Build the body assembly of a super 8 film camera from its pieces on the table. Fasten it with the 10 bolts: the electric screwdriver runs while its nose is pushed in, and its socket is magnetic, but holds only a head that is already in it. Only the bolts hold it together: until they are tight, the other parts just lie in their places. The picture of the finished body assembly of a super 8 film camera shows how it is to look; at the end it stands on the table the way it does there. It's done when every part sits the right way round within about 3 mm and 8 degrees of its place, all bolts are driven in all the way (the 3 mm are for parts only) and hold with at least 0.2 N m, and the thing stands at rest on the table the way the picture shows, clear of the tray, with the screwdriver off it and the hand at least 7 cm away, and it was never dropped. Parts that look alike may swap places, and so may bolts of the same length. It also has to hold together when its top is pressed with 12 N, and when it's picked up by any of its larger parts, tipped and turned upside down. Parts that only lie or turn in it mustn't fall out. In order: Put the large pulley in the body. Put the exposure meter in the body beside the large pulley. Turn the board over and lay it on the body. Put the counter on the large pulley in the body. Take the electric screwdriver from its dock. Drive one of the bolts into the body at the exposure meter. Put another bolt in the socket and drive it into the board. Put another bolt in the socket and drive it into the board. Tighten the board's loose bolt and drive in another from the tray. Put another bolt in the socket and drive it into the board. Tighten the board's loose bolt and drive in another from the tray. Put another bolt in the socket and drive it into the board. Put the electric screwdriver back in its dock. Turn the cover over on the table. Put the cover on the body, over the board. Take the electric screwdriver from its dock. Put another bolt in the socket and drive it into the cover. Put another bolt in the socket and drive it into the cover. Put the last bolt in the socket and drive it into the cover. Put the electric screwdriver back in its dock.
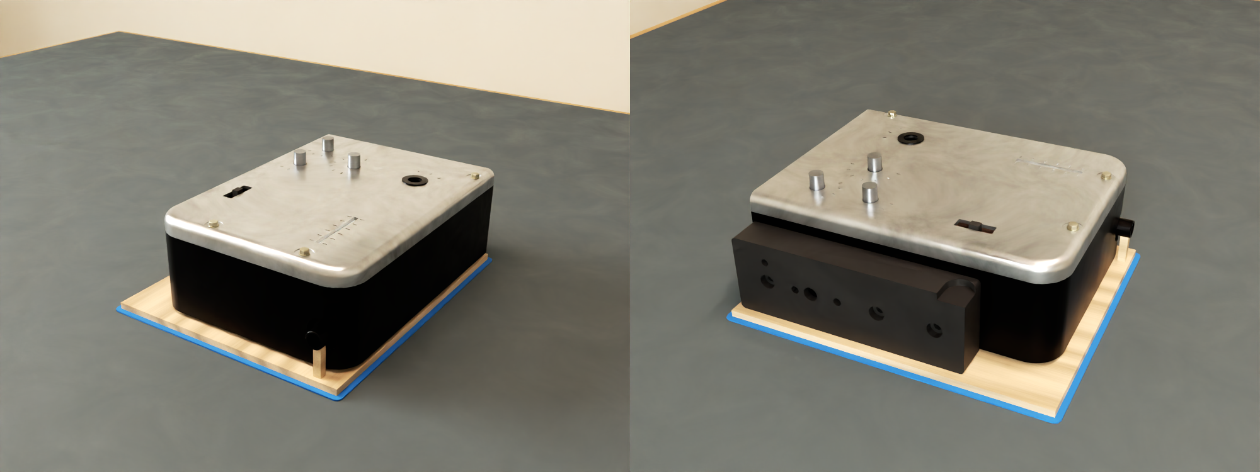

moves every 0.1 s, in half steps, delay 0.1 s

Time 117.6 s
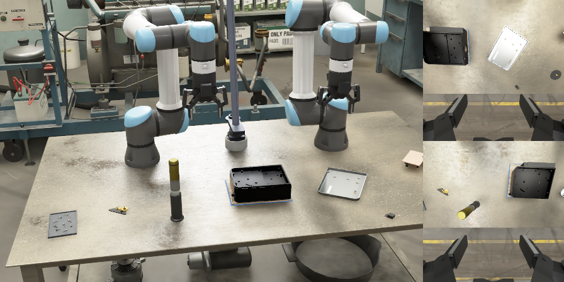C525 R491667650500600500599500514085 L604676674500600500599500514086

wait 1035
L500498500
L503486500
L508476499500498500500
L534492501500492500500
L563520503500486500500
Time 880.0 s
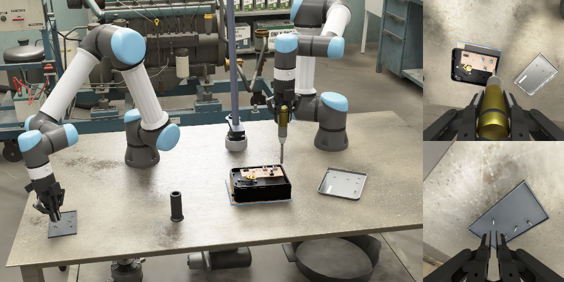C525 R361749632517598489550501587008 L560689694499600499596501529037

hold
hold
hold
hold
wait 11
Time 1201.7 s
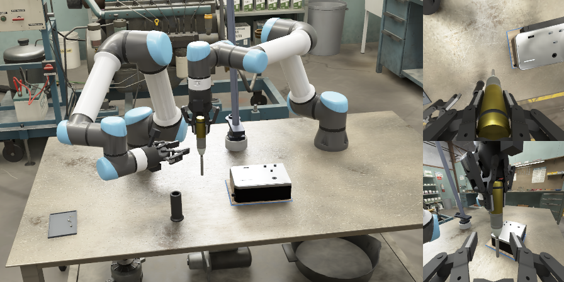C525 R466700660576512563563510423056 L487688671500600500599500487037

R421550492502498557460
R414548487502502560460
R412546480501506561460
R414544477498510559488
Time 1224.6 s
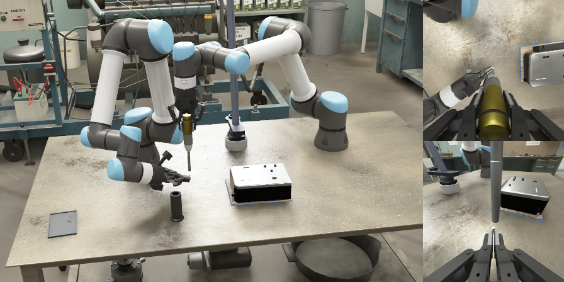C525 R471744687582539543546500411002 L474693688500600499600500501037

L500512503500472500500
L500510503500478500500
R500498500 L499510502
L500508500500498500500
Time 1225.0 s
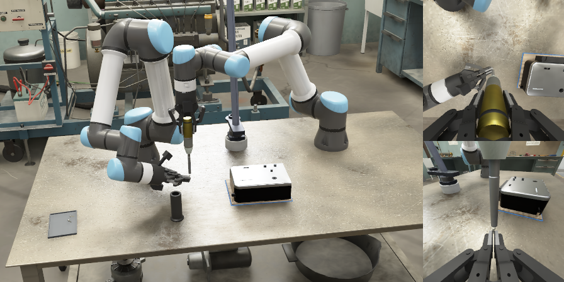C525 R471744687582539543546500411002 L474696689501600499599500517037

hold
R500500500
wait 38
L499498502
L499500502
hold
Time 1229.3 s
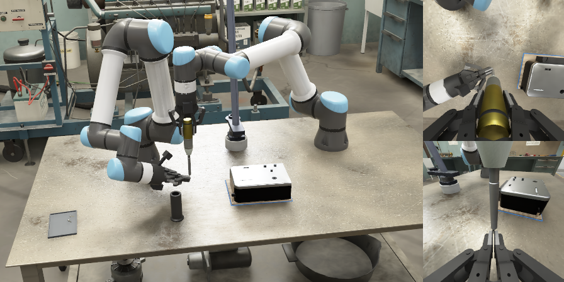C525 R471744687582539543546500411002 L474697689501600499599500517037

L499500502
L499500502
hold
L497500500
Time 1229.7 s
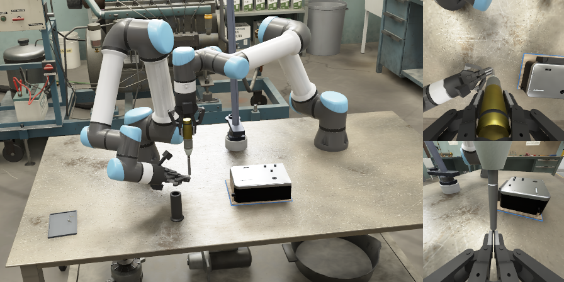C525 R471744687582539543547500411002 L474697689501600499599499517037

L498502499
hold
L502500501
hold
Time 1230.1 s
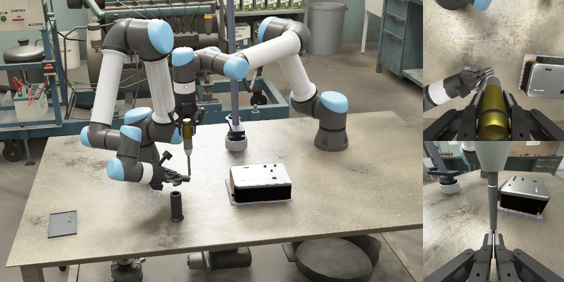C525 R471744687582539543547500411002 L474698689501600499599499517037

hold
hold
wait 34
R500500500500500500514
R500500500500500500503
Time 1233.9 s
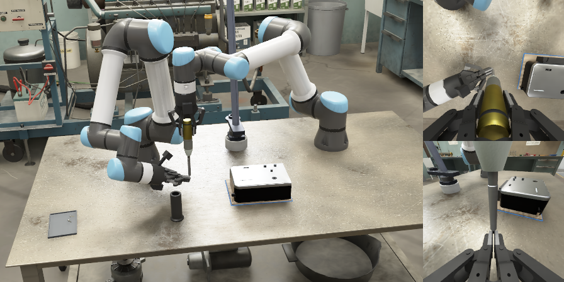C525 R471744687582539543547500411002 L474698689501600499599499517037

hold
hold
hold
hold
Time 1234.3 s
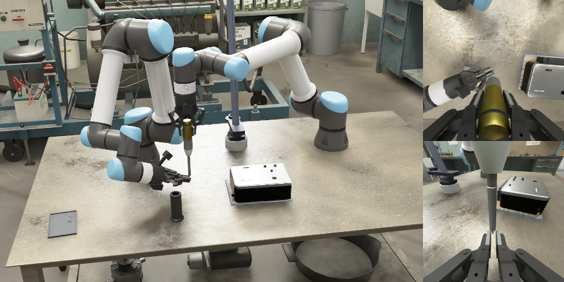C525 R471744687582539543547500411008 L474698689501600500599500517037

hold
hold
hold
hold
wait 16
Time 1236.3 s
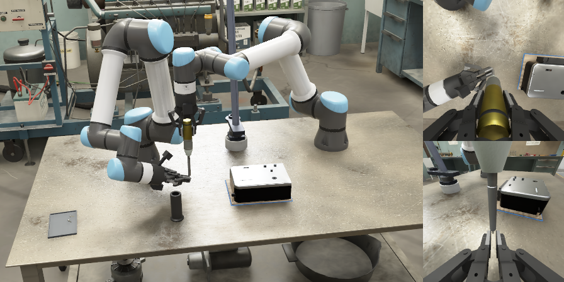C525 R471744687582539543547500411008 L474698689501600499599500517037

hold
hold
hold
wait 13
L501492498
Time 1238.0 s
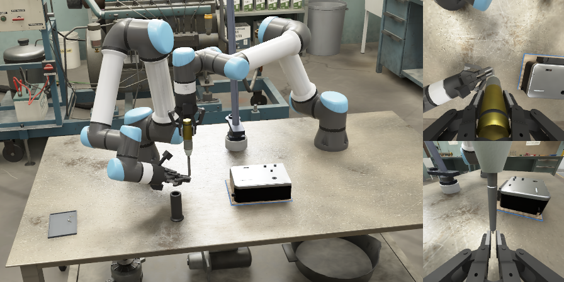C525 R471744687582539543547500411008 L474698689501600499599500517037

L501478498
R495498496 L510464497
R483494489 L529460495
R466492482497498500500 L556466490
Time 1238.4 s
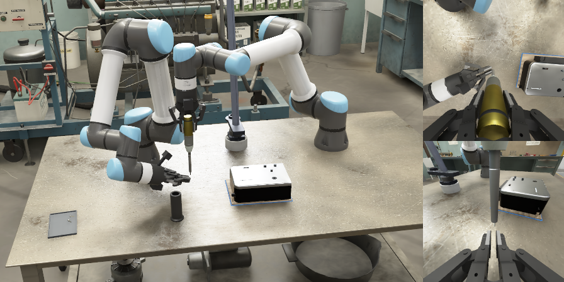C525 R469743686581539543547500411008 L477692688501600499599500517037

R450490474495492504500 L579480485
R434490467488480509500 L592486482
R422492463479466514500 L593486478
R412498460470454520500 L594484476
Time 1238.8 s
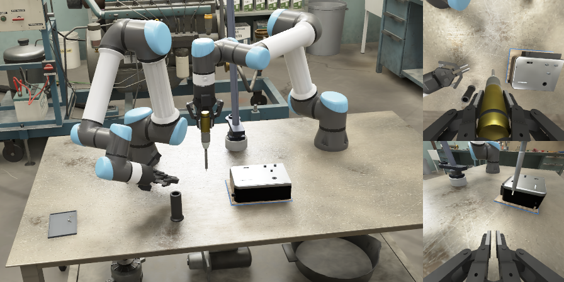C525 R455741679572548549558495419008 L495688684500600499599500517037

R407506461466446524500 L596486480
R404510461465442526500 L599486483
R403510458462442526500 L599486483
R406510458462442526500 L597486482
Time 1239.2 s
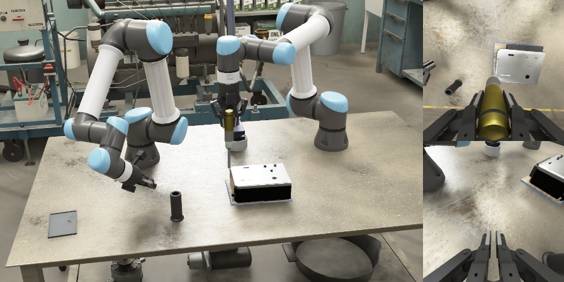C525 R435743671540572556586490450008 L516686680500600500599500517037

R403508458462442526500 L596486480
R403506456461442521500 L591488480
R404502454457442513500 L590488478
R407502454456442504500 L591488477
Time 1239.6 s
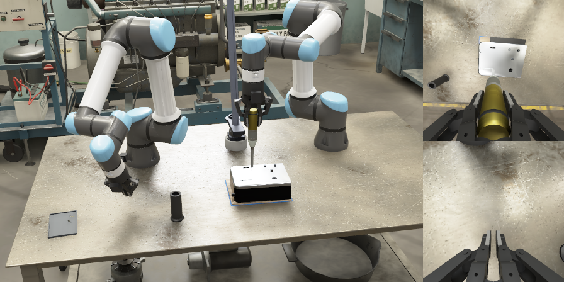C525 R413744661508591541600494493008 L537684676500600500599500516037

R410502453456444494500 L591488477
R409502455457442487500 L590492476
R409502458457442484500 L581496479
R411504459457442484500 L564502486
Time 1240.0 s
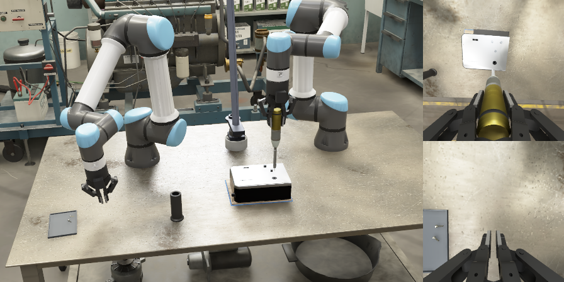C525 R394744652505599514593490536008 L556682671500600500599500517037

R409506455457442484500 L536514492
R413506456458446483500 L511520499
R425504463464452485500 L502512501
R439508471470462490500
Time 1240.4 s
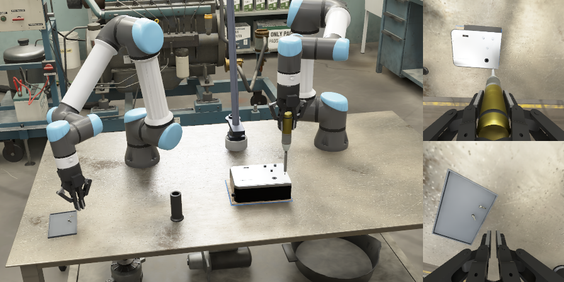C525 R377745644515598491573495568008 L561686670500600500599500517037

R465516483481478495500
R485520493490490497500
R495512496
hold
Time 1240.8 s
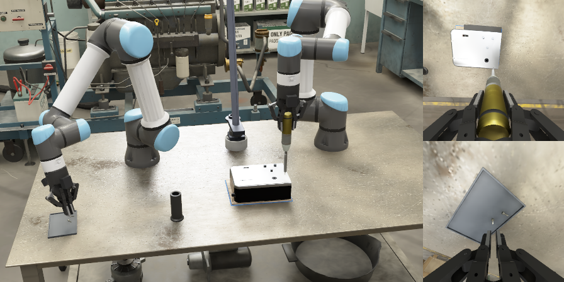C525 R370749641521596483562501579008 L561686670501600500599500517037

R500500500
hold
hold
hold
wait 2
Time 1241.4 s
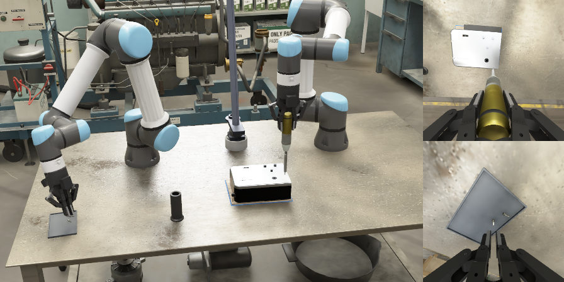C525 R370749641521596482562501579008 L561686670500600500599500517037

hold
hold
hold
hold
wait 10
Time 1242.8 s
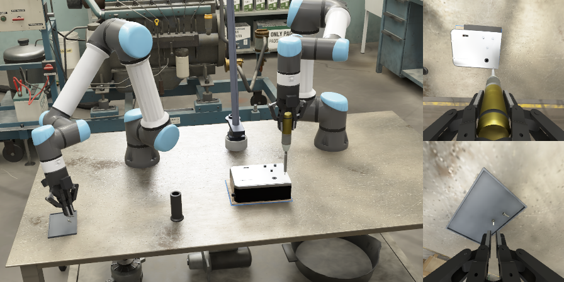C525 R370749641521596482562501579008 L561686670501600500599500517037

hold
hold
hold
hold
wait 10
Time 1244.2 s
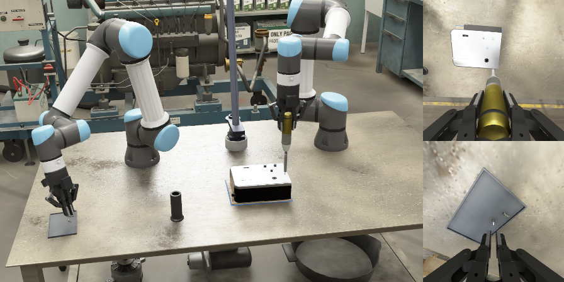C525 R370749641521596482562501579008 L561686670500600500599500517037

hold
hold
hold
hold
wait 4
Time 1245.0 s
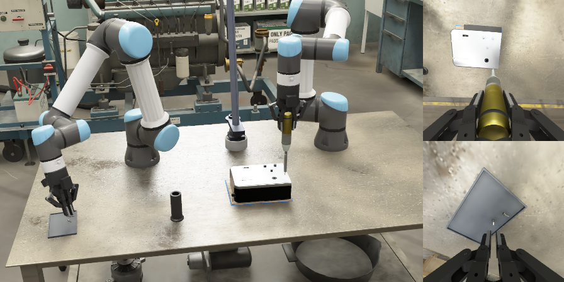C525 R370749641521596482562501579008 L561686670500600500599500517037

hold
hold
hold
hold
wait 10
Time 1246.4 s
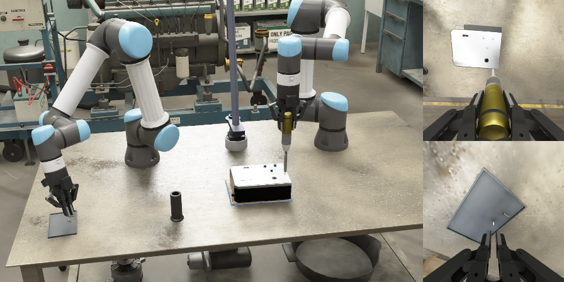C525 R370749641521596482562501579008 L561686670500600500599500517037

hold
hold
hold
hold
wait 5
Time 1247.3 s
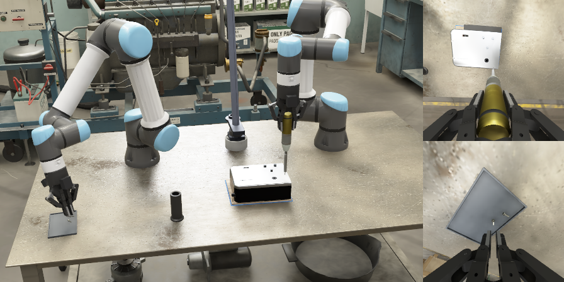C525 R370749641521596482562501579008 L561686670500600500599500517037

hold
hold
hold
hold
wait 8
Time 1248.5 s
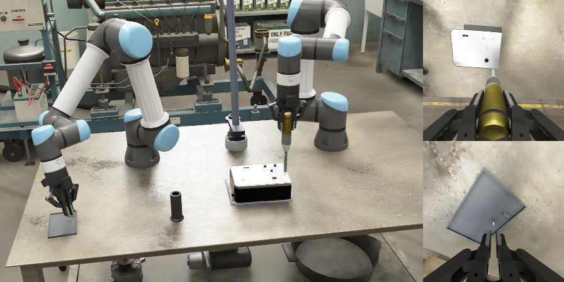C525 R370749641521596482562501579008 L561686670500600500599500517037

hold
hold
hold
hold
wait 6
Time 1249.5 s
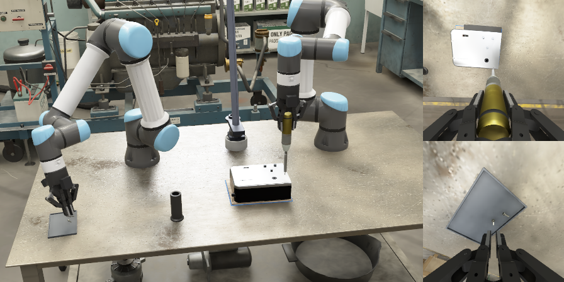C525 R370749641521596482562501579008 L561686670501600500599500517037

hold
hold
hold
hold
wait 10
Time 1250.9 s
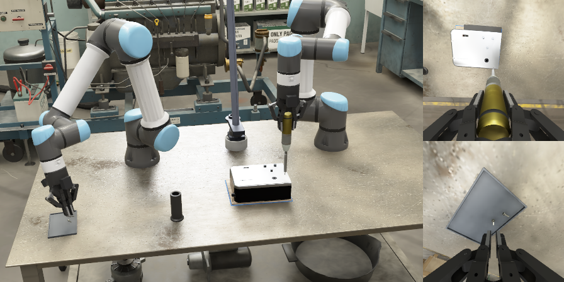C525 R370749641521596482562501579008 L561686670500600500599500517037

hold
hold
hold
hold
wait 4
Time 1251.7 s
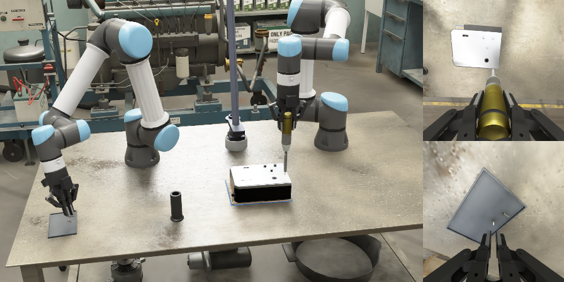C525 R370749641521596482562501579008 L561686670500600500599500517037

hold
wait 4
R500502500 L500500500
R503512500 L498508499
R503522500 L498518499
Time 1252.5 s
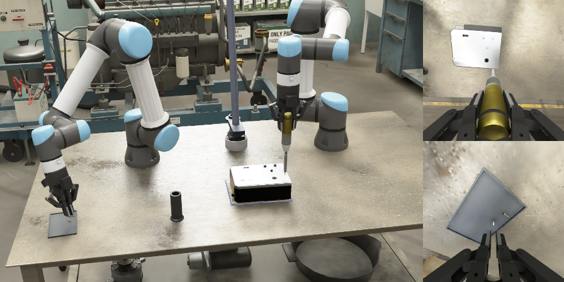C525 R371750641521596482562501579008 L561687670500600499599500517037

R500526500 L500524500
R500524500 L500524500
R500518500 L500518500
R500510500 L500512500
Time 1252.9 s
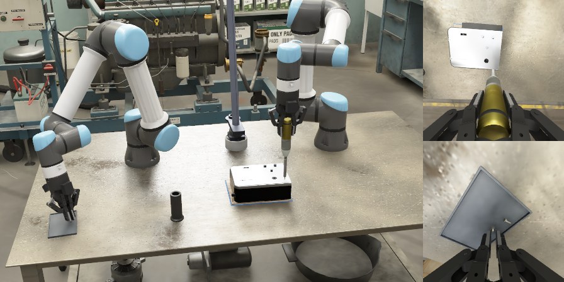C525 R371755641521596482562501579008 L561692670501600500599500517037

R500506500 L501504498
R501504498 L503502500
L503500502
R501502498500500500492
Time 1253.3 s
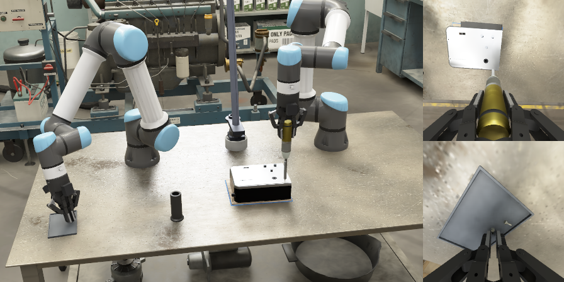C525 R371755640521596482562501579008 L561693670500600500599500517037

L502500501
L501500498
hold
L498500499
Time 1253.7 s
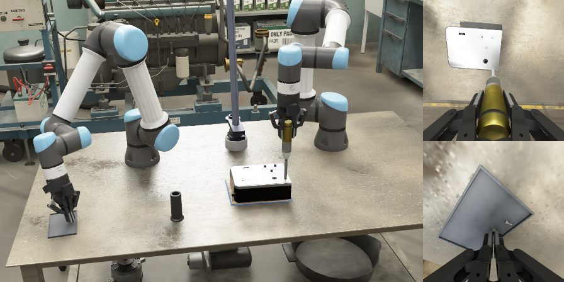C525 R371755640521596482562501579002 L561693670500600500599500517037

hold
L499498502
L500498503
hold
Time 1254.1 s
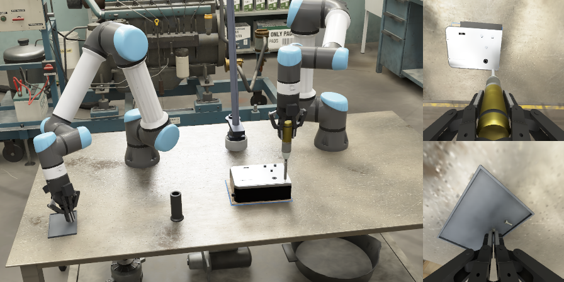C525 R371755640521596482562501579002 L561693670501600499599500517037

hold
L501498498
hold
L500498500
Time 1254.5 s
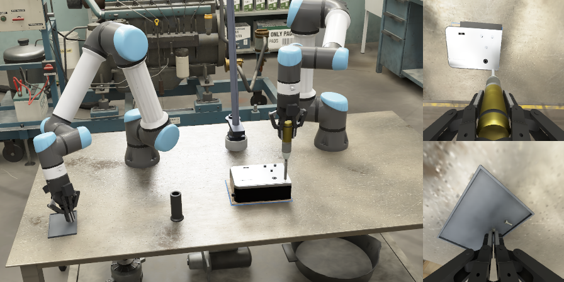C525 R371755640521596482562501579002 L561694670500600500599500517037

hold
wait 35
L500500500
hold
L500502500
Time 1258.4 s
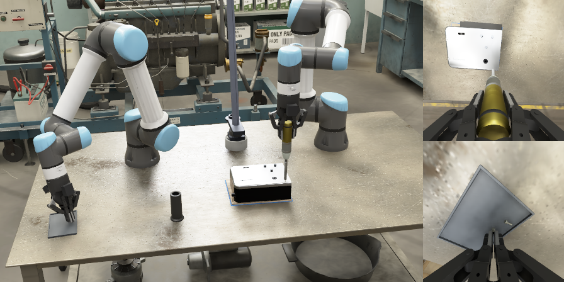C525 R371755640521596482562501579002 L561694670500600500599500517037

L498502499
L498502499
L500500500
hold
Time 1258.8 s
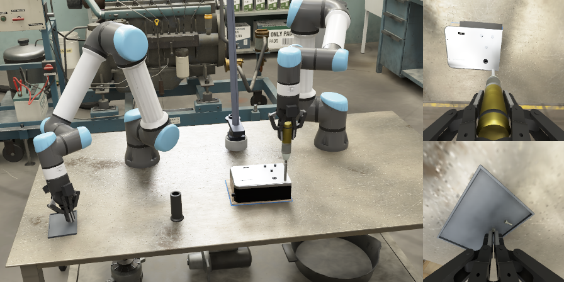C525 R371755640521596482562501579002 L561695670501600500599499517037

hold
L501498498
L500500497
L498500499
L497498500
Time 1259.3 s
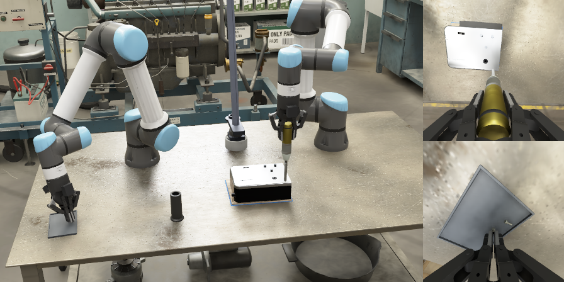C525 R371755640521596482562501579002 L561695670500600500599500517037

L498498503
L500498503
hold
L501500498
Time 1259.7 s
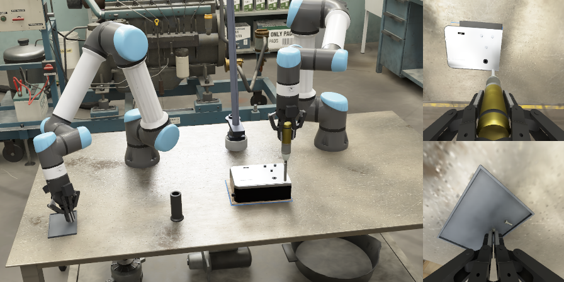C525 R371755640521596482562501579002 L561695670501600499599499517037

L501500498
hold
L500500500
hold
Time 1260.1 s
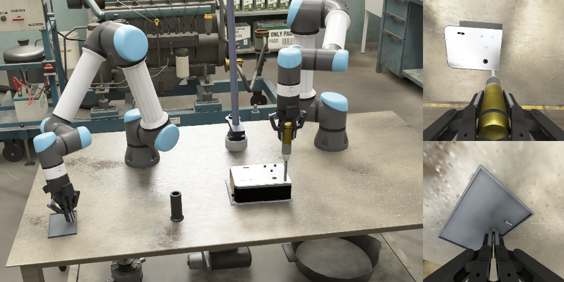C525 R371755640521596482562501579002 L561695670500600500599500517037

L500498500
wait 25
L500502500
L500506500
L500508500
L500510500
hold
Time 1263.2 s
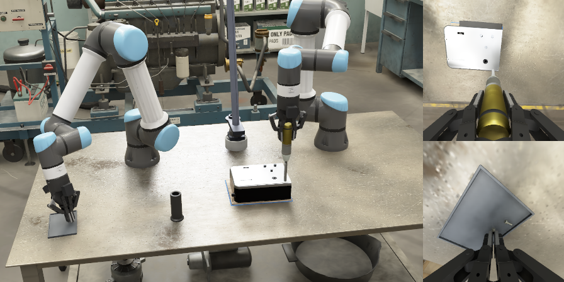C525 R371755640521596482562501579002 L561695670500600500599500517037

L500506500
hold
hold
hold
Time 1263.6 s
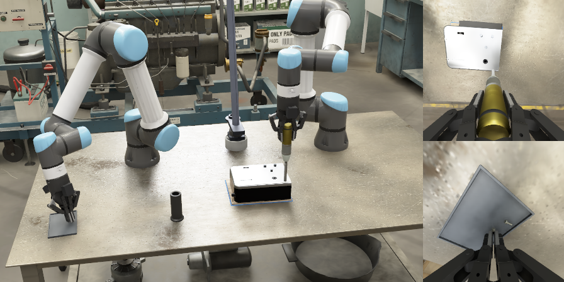C525 R371755640521596482562501579002 L561696670501600500599500517037

L500508500
hold
L500506500
hold
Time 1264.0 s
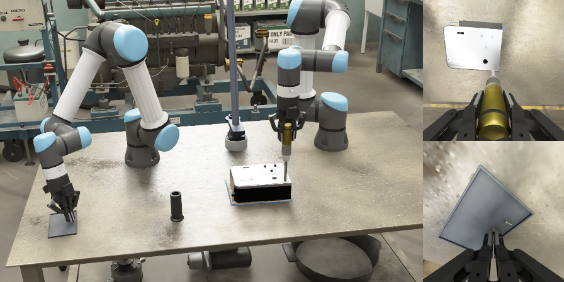C525 R371755640521596482562501579002 L561696670501600500599499517037

hold
hold
L500508500
hold
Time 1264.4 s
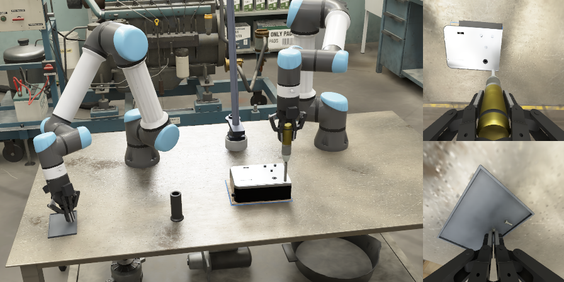C525 R371755640521596482562501579002 L561696670501600500599499517037

L500506500
hold
hold
hold
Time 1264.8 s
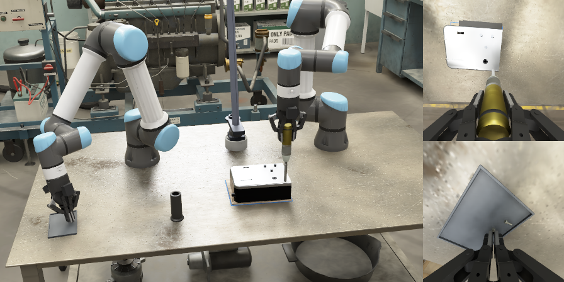C525 R371755640521596482562501579002 L561696670501600500599499517037

hold
L500508500
hold
hold
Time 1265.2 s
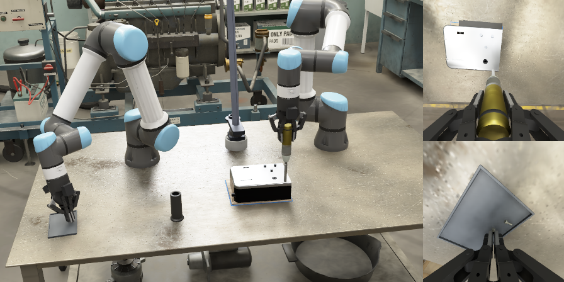C525 R371755640521596482562501579002 L561696670501600500599499517037

hold
hold
hold
hold
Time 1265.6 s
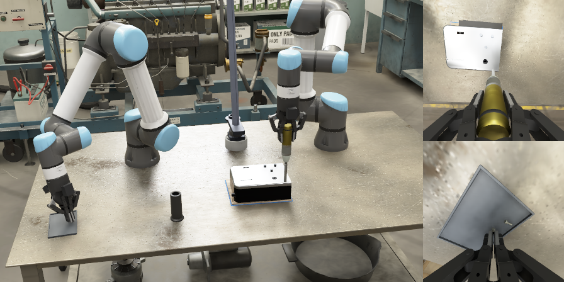C525 R371755640521596482562501579002 L561696670501600500599499517037

hold
L499508502
hold
L500506500
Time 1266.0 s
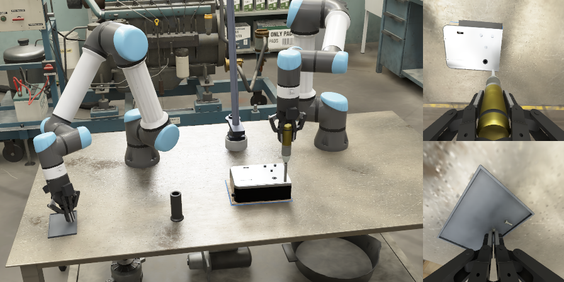C525 R371755640521596482562501579002 L561697670501600500599499517037

hold
hold
hold
L500508500
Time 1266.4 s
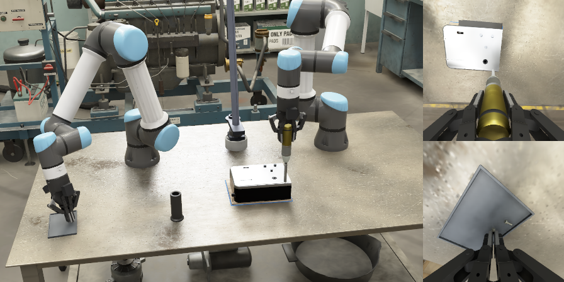C525 R371755640521596482562501579002 L561697670501600500599499517037

hold
hold
hold
hold
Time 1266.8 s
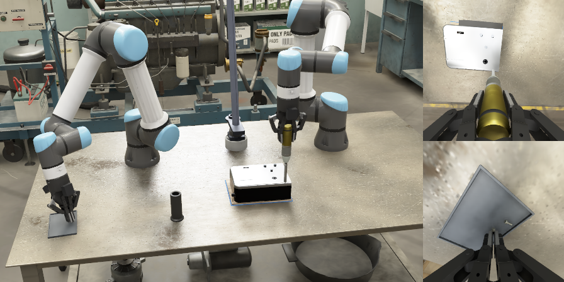C525 R371755640521596482562501579002 L561697670501600500599499517037

hold
hold
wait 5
L500502500
L500494500
